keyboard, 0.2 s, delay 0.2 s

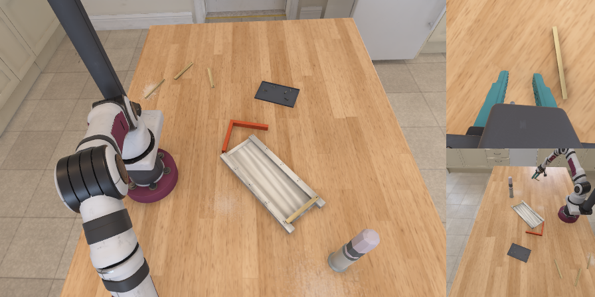R -2 677 -113, 41 86 -29, -84 24 -49, 34. Camera 1489, -5 82 57, 100 6 0

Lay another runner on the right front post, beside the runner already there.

> a9 f5 s15 k3 q4 j3
